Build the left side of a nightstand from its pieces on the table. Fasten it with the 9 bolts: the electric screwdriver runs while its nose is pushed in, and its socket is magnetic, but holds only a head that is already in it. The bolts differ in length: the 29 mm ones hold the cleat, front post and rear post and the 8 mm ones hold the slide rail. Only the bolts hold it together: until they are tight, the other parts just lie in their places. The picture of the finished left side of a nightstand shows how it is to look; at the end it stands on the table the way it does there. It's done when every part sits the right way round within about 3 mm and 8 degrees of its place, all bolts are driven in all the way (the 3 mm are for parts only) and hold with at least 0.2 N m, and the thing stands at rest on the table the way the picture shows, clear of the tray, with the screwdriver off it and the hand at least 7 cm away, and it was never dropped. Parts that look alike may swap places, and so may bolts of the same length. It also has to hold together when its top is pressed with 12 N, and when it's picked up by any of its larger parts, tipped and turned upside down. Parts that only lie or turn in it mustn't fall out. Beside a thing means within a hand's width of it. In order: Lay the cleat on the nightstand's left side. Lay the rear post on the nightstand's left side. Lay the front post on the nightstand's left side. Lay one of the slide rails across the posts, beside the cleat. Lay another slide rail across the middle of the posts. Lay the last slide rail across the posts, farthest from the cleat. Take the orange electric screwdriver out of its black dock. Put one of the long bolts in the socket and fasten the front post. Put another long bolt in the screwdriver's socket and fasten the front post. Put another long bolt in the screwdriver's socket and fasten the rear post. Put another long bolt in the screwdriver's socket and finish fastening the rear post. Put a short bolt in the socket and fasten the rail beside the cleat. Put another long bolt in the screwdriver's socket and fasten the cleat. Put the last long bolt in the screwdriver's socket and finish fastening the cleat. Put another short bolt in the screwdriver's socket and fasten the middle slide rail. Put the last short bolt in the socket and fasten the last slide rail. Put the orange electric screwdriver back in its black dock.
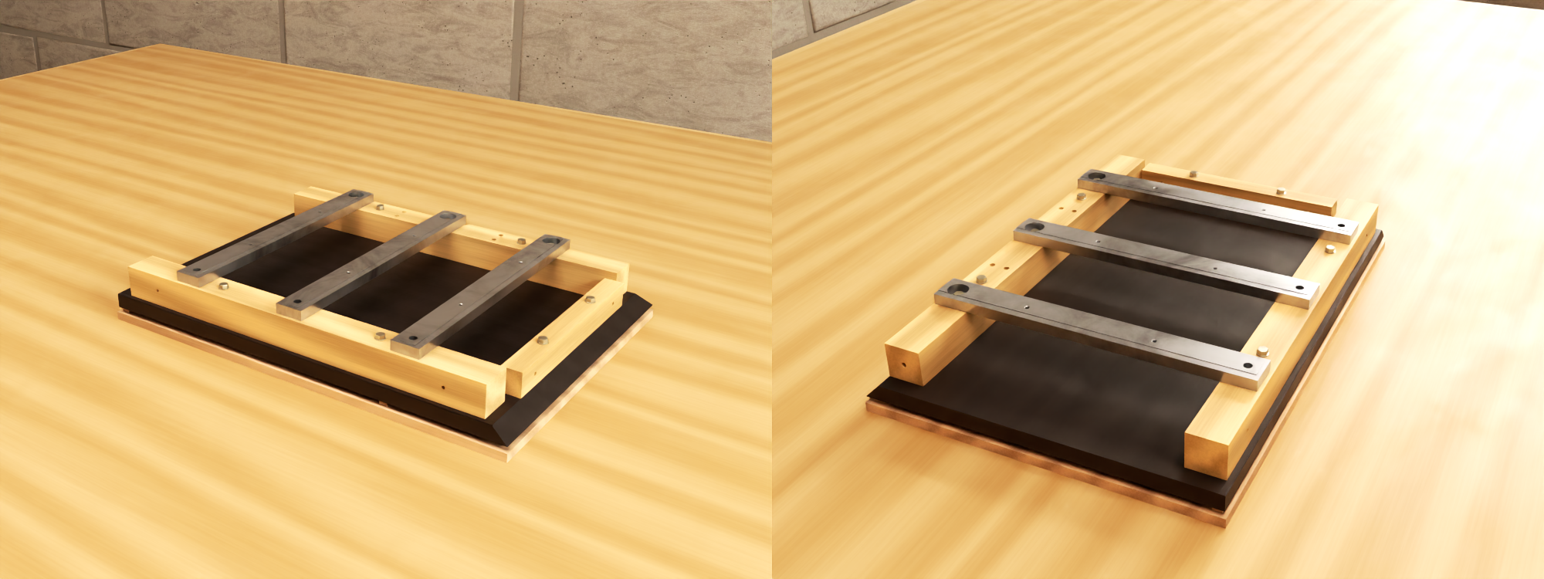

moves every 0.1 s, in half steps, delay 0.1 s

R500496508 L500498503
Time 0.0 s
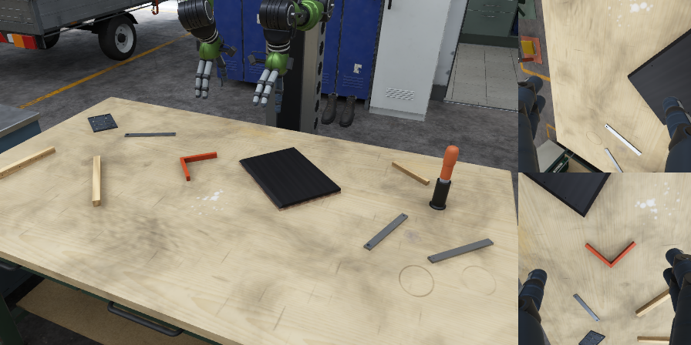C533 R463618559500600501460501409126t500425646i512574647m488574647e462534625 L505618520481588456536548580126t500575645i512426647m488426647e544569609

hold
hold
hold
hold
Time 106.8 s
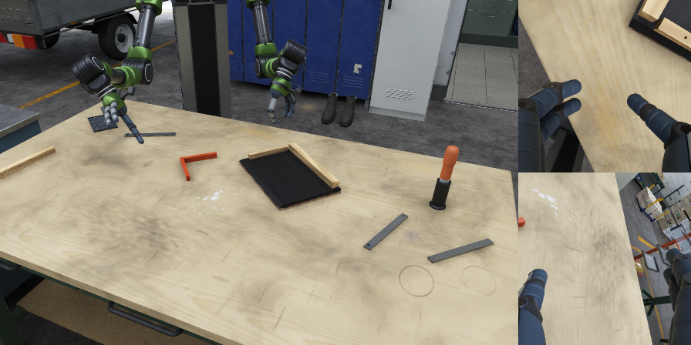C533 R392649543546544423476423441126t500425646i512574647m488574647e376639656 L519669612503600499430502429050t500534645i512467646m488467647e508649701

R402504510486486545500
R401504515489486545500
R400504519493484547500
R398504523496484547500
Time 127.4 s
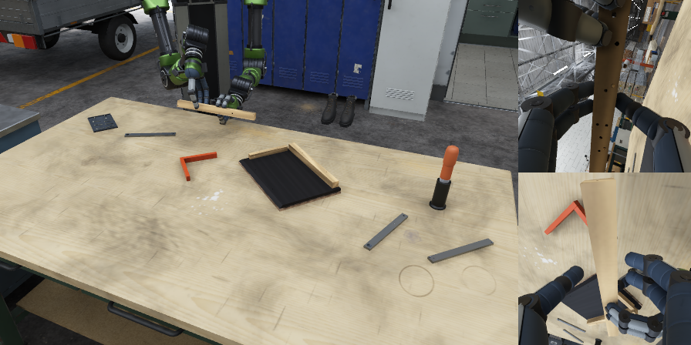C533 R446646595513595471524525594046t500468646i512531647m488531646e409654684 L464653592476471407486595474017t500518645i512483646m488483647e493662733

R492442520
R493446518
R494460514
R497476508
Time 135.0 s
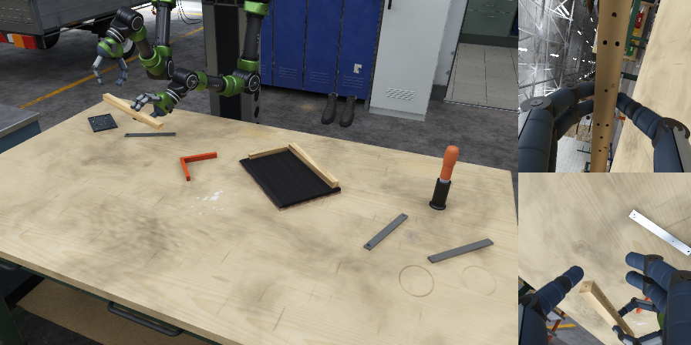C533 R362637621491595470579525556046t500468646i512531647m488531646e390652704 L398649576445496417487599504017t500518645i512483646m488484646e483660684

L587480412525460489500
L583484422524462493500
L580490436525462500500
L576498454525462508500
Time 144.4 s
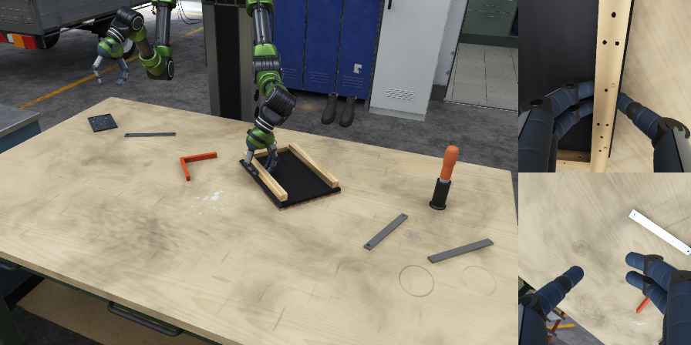C533 R363637621491595470579525556046t500468646i512531647m488531646e390652705 L499683540503600502409504459017t500518645i512483646m488484646e505631632

hold
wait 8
L499498504499500499500
L500500506
L500502506
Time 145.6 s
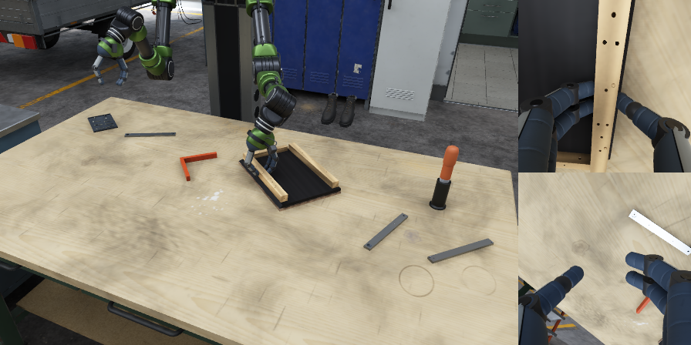C533 R363637621491595470579525556046t500468646i512531647m488531646e390652705 L499684540503600501409504459017t500518645i512483646m488484646e505631633

L499502504
L500504503
L499504504
L499506504
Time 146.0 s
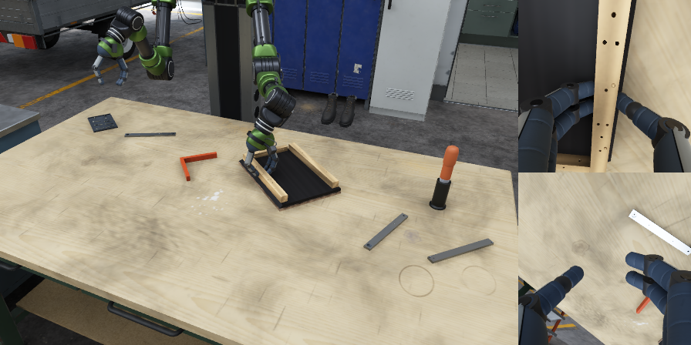C533 R363637621491595470579525556046t500468646i512531647m488531646e390652705 L500685540504600501409504459017t500518645i512483646m488484646e505632633

hold
L497504503
L499496501t500487494i500509497m500511496
hold
Lt500487495
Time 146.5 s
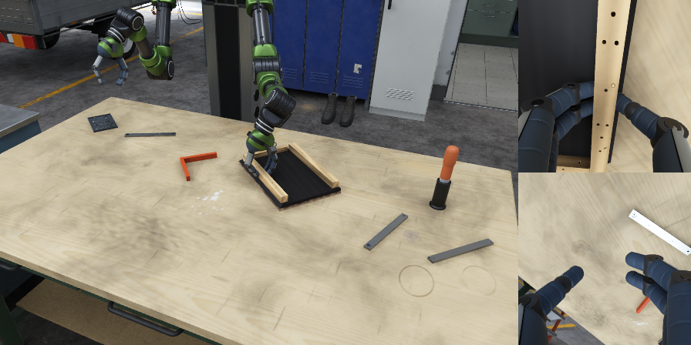C533 R363637621491595470579525556046t500468646i512531647m488531646e390652705 L500685540504600501409504459013t500516644i512485645m488485646e505632633

hold
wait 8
Lt500494498i500505499m500506498
Lt500501500i500501500m500501500
Lt500502500i500499500m500499500
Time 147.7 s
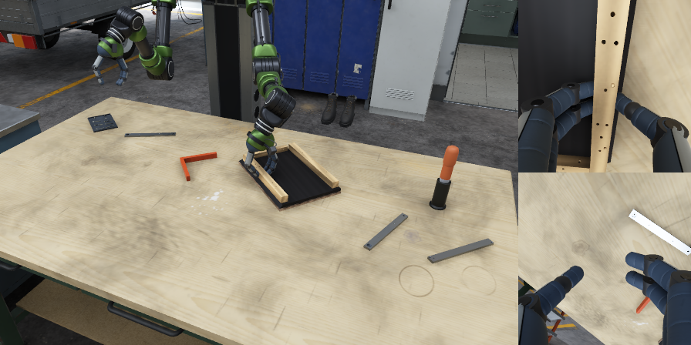C533 R363637621491595470579525556046t500468646i512531647m488531646e390652705 L500685540504600501409504459015t500516645i512484646m488485646e505632633

Lt500503500i500497500m500497500
Lt500503500i500496500m500496500
Lt500505500i500495500m500494500
hold
Li500497500
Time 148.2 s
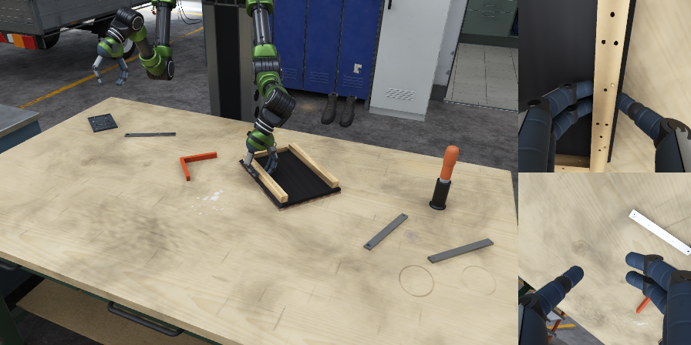C533 R363637621491595470579525556046t500468646i512531647m488531646e390652705 L499685540504600501409504459024t500521645i512480646m488480647e505632633

Lt500502501m500498500
hold
Lt500506501i500494501m500494500
hold
L500496503i500495500
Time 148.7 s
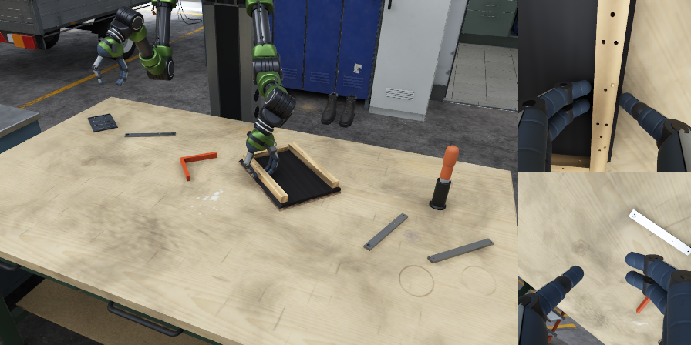C533 R363637621491595470579525556046t500468646i512531647m488531646e390652705 L499685540504600501409504459036t500527646i512474647m488474647e505632633

hold
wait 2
L499488504t500503500i500497500m500497500
L499472504
L499452504t500505500i500495500m500495500
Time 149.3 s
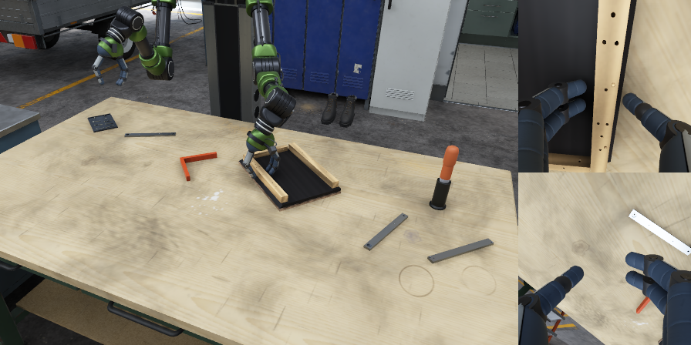C533 R363637621491595470579525556046t500468646i512531647m488531646e390652705 L500684540504600501409504459042t500530646i512471646m488471647e505632633

L499436501
L499430501
L500434503
L499450504
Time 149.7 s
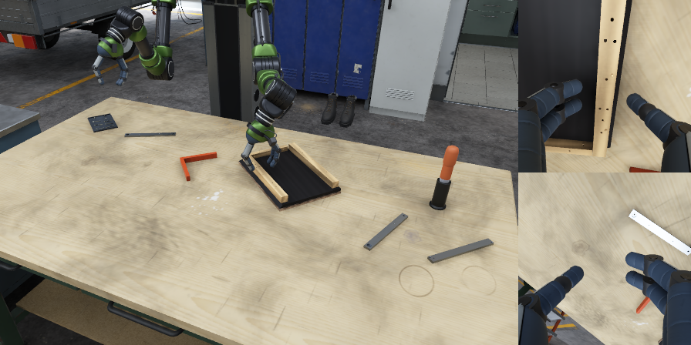C533 R363637621491595470579525556046t500468646i512531647m488531646e390652705 L499675540504600501409504459049t500534646i512467646m488467647e505631632

L500468503
L500484503
hold
hold
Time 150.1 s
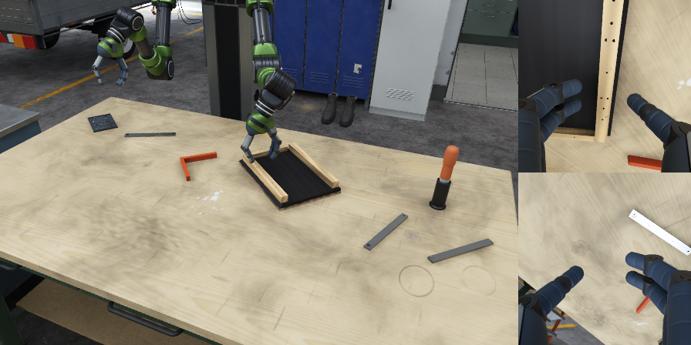C533 R363637621491595470579525556046t500468646i512531647m488531646e390652705 L500670540504600501409504459050t500534646i512467646m488467647e505630631

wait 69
R500492503 L499490501
R500482503e499482499 L499480501e499482499
R500468503e500468500 L499466501e499468499
R497454503e499452501 L499454504e500452500
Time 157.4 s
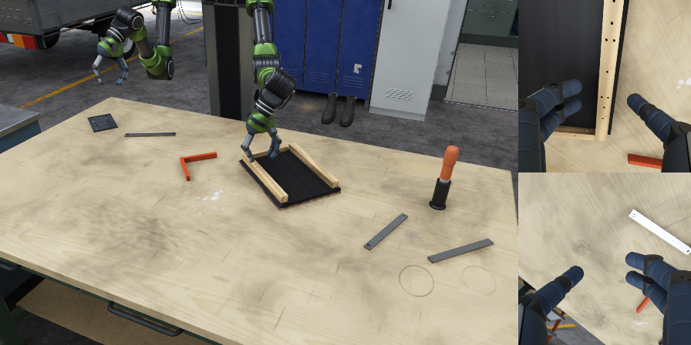C533 R363635620491595470579525556046t500468646i512531647m488531646e390651704 L500668540504600501409504459050t500534646i512467646m488467647e505628631

R499444504e499442501 L499442504e500440500
R499432504e500430500 L499430504e499430499
R500422503e500420500 L500420503e499418499
R499412501e500410500 L500412503e499408499
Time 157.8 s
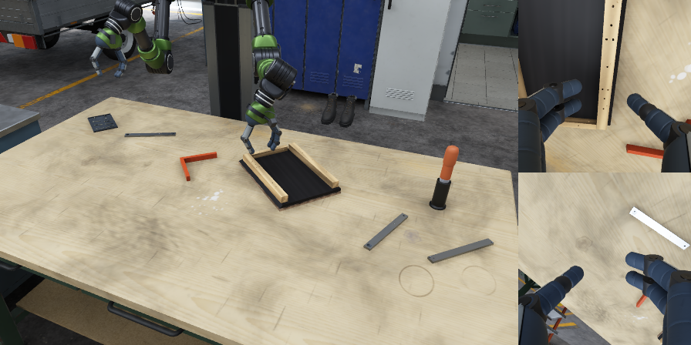C533 R363626621491595470579525556046t500468646i512531647m488531646e390641704 L499659540504600501409504459050t500534646i512467646m488467647e505619631

R499406501e501400504 L500406503e500398500
R499402501e501390510 L500400503e499388501
R500400503e503384517 L499398504e499380504
R499400504e504376524 L499400504e497374508
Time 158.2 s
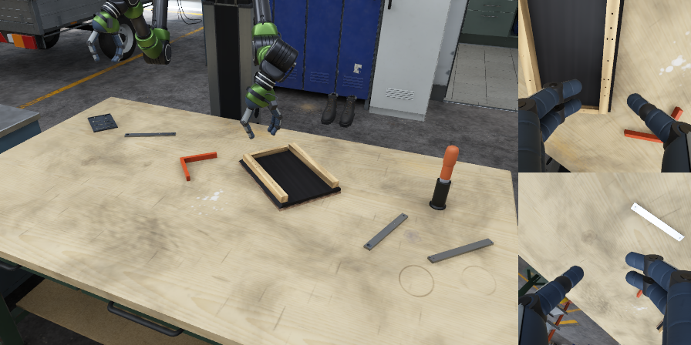C533 R363612620491595469578526556046t500468646i512531647m488531646e389629700 L500645540504600502409504459050t500534646i512467646m488467647e505607630

R500402503e503372531 L499404504e497370511
R499408501e506370540 L499410504e497366514
R499416501e506372545 L499416504e497368517
R499426501e507378552 L497426506e497372520
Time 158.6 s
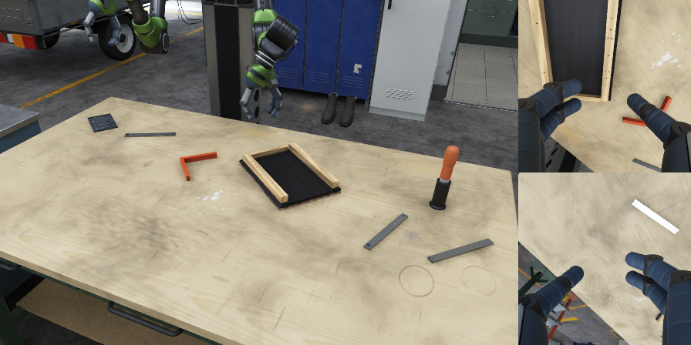C533 R363597621491595469578526556046t500468646i512531647m488531646e389617697 L500630540504600503409504459050t500534646i512467646m488467647e505595628

R497438503e507386558 L499438507e497380523
R497450503e509396559 L499450507e496392524
R497464503e507410558 L499464507e496406524
R499478501e507428555 Le497424523
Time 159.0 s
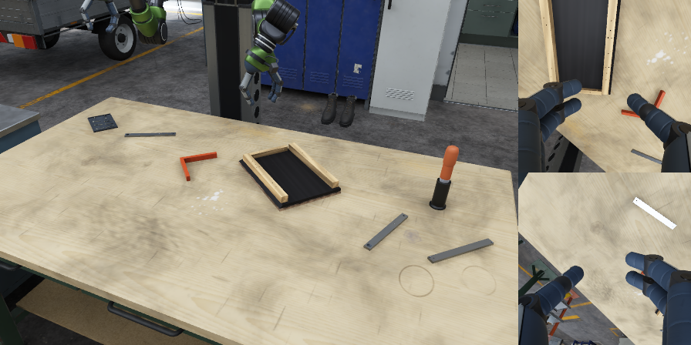C533 R363587621491595469578526556046t500468646i512531647m488531646e389608698 L500620540504600503409504459050t500534646i512467646m488467647e505586629

Re506444548 Le497440520
Re506458540 Le499454516
hold
hold
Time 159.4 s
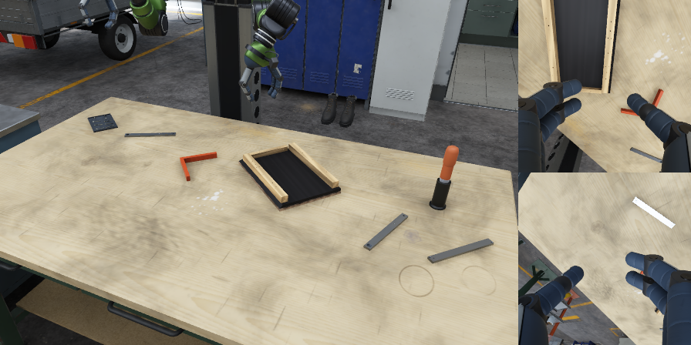C533 R363585620491595470579525556046t500468646i512531647m488531646e390602704 L500618540503600502409504459050t500534646i512467646m488467647e505579631

hold
hold
hold
Rt500499500i500501500m500501500 Lt500501500i500499500m500499500
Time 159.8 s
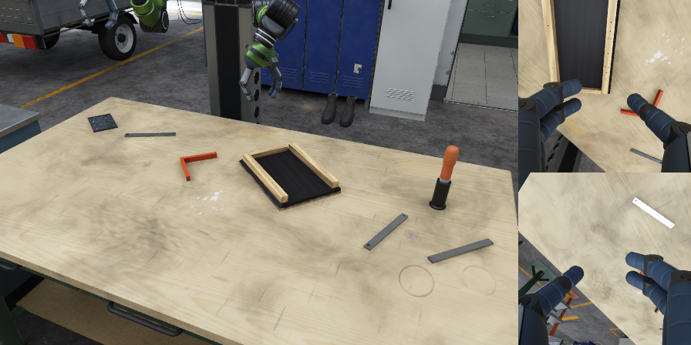C533 R363585620491595470579525556046t500468646i512531647m488531646e390601705 L500619540504600501409504459050t500534646i512467646m488467647e505579631

R501498501497502497500 L497498503497502497500
R504500496493504493500t500498500i500502500m500503500 L493500501494508494500t500503500i500497500m500498500
R508504486487510484500t500498500i500502500m500502500 L484506496489514492500i500498500m500498500
R513508476483514477500t500496500i500504500m500504500 L479512490486522489500t500504500i500496500m500496500
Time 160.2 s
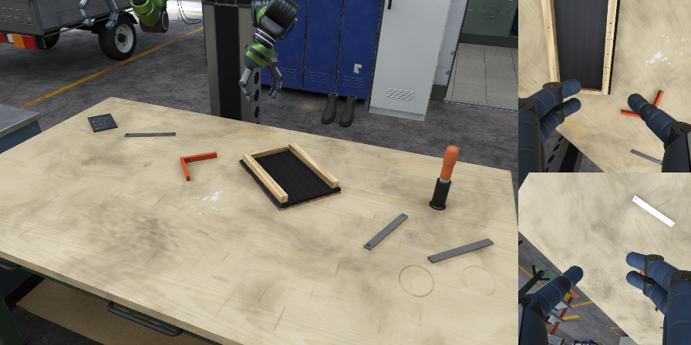C533 R363585620493594468580525555049t500467646i512532647m488532646e390601705 L499619540505600499408505460053t500536646i512465646m488466647e504579632

R517512469479518473500 L473516487483528486500m500497500
R518512465474522469500t500496500i500504500m500504500 L469518486480532483500t500504500i500496500m500496500
R520512463474522466500t500497500i500503500m500503500 L469518486479536482500m500497500
R520508463473524465500t500496500i500504500m500504500 L466516486477536480500t500504500i500496500m500496500
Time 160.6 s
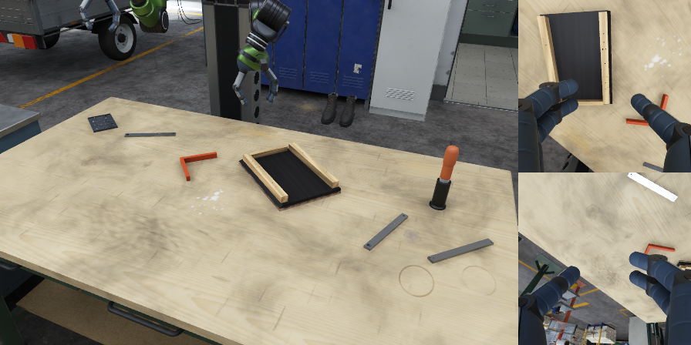C533 R366587614503591458588518544056t500463646i512536647m488536646e390602706 L495622537512599489404509474060t500539646i512462646m488462647e501581633

R518506465473524465500i500504500m500504500 L465516487477536480500
R515504465473524465500t500496500i500504500m500504500 L462516487480536480500t500504500i500496500m500496500
R515504465474524463500i500504500m500504500 L459514487480538480500i500497500
R513504465474524463500t500496500i500504500m500504500 L459512487480538480500t500504500i500496500m500496500
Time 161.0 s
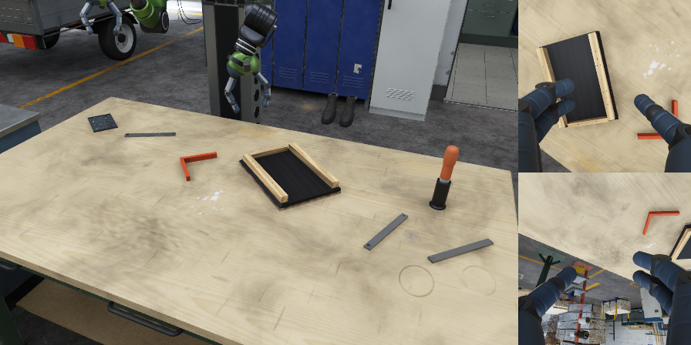C533 R370589607513582444595505530064t500459646i512540647m488540646e390602707 L490625534519595474402517492068t500543646i512458646m488458647e497584635

R511502466476524465500t500496500i500504500m500504500 L456510490479538482500i500496500m500496500
R508502469476524465500t500496500i500504500m500504500 L458508492479538482500t500504500i500496500m500496500
R507500470476524465500t500496500i500504500m500504500 L455508492480538483500i500496500m500496500
R506500472477526463500t500496500i500504500m500504500 L456508493482538482500t500504500i500496500m500496500
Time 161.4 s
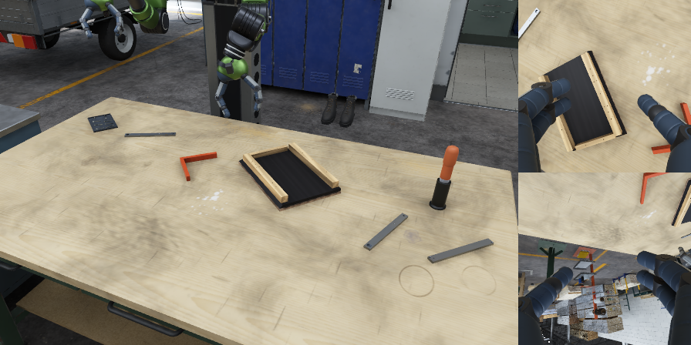C533 R372589601520570432598489517073t500455646i512544647m488544646e390603708 L483627531521589460405528510076t500547646i512454646m488454647e493586638

R503498472477526463500t500496500i500504500m500504500 L453508493482538482500
R500498472477526463500t500496500i500504500m500504500 L453506496482538482500t500504500i500496500m500496500
R498498473477526463500t500497500i500504500m500504500 L452506497482538482500
R497498475477526463500t500496500i500504500m500504500 L450506499482538482500t500504500i500496500m500496500
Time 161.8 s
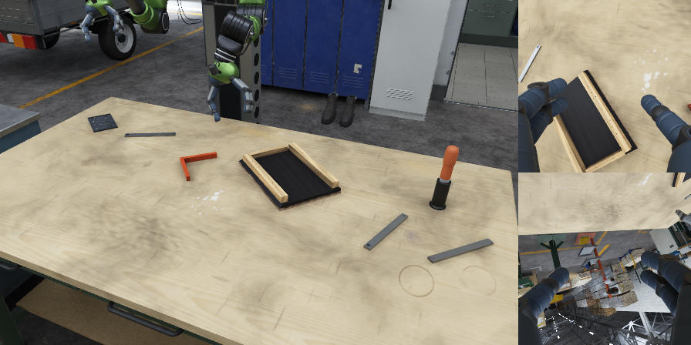C533 R372589596522557421595471505082t500450646i512549647m488549646e389603710 L476628530520582447412539527083t500551646i512450646m488450647e490588641

R494498477479526462500 L449506500482538482500i500497500m500496500
R491498480480526463500t500496500i500504500m500504500 L446504500482540482500t500504500i500496500m500496500
R490498482480526463500t500496500i500504500m500504500 L446504503482540482500t500504500i500496500m500496500
R487500482480526463500t500496500i500504500m500504500 L445504504482540482500t500505500i500495500m500496500
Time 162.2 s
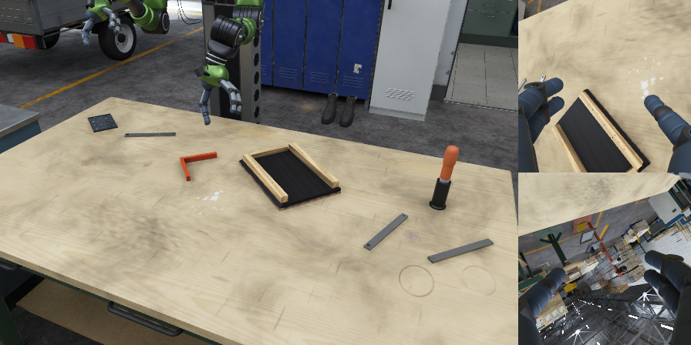C533 R371588591520543412588452496090t500446646i512553647m488553647e389604711 L468629529515574435424551540091t500555646i512446646m488446647e487590643

R486502483481526462500t500496500i500504500m500504500 L445504507483538483500
R484502485481526462500t500496500i500504500m500504500 L443502509483538483500t500504500i500496500m500496500
R484502487481528462500i500504500m500504500 L443504512483538483500
R483502489481528462500t500496500i500505500m500505500 L442504513484540482500t500504500i500496500m500495500
